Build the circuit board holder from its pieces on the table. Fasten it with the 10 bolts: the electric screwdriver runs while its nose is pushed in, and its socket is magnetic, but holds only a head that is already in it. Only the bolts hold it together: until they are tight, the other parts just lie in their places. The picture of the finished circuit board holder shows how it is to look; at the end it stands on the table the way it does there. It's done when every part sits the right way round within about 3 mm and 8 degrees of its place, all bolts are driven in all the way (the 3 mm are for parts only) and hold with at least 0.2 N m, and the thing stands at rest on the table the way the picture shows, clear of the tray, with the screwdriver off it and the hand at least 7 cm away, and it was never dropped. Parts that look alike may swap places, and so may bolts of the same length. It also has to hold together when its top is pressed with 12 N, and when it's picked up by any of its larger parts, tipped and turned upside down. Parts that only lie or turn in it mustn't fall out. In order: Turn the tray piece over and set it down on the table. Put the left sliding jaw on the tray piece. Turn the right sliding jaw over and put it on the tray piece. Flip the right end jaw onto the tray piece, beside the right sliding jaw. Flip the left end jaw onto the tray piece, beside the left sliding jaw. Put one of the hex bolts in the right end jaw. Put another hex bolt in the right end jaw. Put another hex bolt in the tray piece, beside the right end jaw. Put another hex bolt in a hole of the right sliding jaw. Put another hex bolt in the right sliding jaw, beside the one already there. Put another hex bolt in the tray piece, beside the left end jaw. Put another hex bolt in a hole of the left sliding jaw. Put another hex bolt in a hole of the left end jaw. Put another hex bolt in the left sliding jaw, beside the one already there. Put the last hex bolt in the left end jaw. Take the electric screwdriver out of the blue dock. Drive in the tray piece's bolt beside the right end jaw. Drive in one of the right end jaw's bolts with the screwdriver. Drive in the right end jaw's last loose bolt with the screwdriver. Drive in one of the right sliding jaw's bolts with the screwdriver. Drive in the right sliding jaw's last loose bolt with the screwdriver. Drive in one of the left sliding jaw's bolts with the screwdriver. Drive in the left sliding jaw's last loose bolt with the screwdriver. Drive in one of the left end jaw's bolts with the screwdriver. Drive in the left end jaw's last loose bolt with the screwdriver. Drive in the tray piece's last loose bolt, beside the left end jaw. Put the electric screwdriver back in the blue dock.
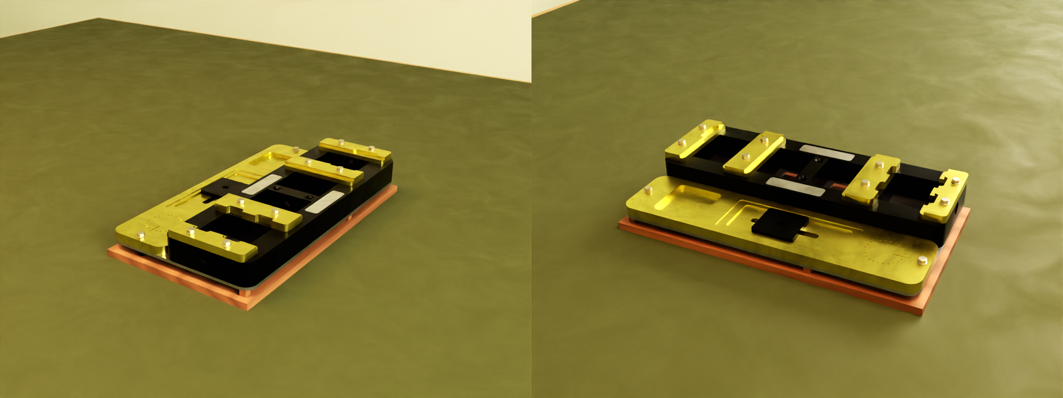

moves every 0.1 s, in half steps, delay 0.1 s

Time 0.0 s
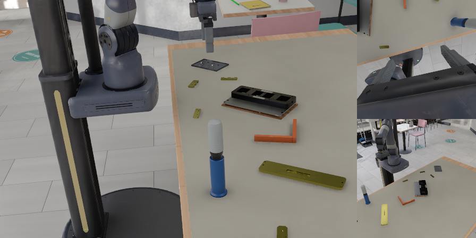C526 R511605579500600500505500400110e452524634

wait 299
B500496500
B500487500
B500475500
B501464500
B501456500
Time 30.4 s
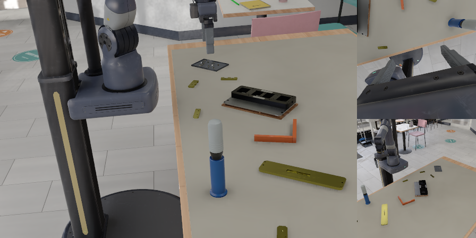C526 R512605572500600499505499400110e452524624

B501448500
B500442500
B500438501
B501435501
B501434500
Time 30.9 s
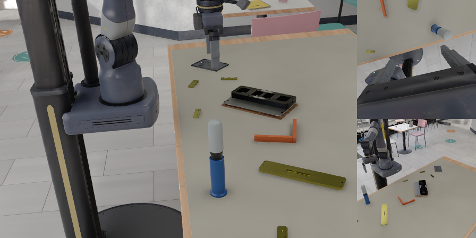C526 R514605541500600499506499400110e454524592

B501437500
B501440500
B501444500
B500452500
B500461500
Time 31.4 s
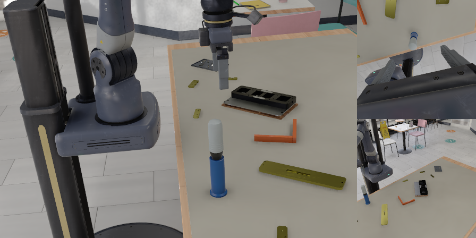C526 R516605507499600500506500400110e457524560

B500471500
B501481500
B500492500
hold
hold
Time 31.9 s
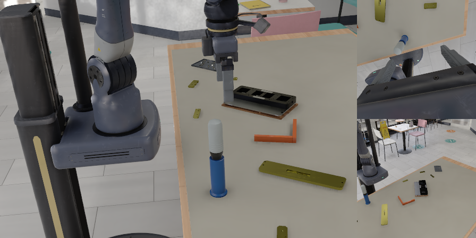C526 R517605496499600500506500400110e457524551

hold
hold
hold
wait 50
R504502502
R508506502500500500462
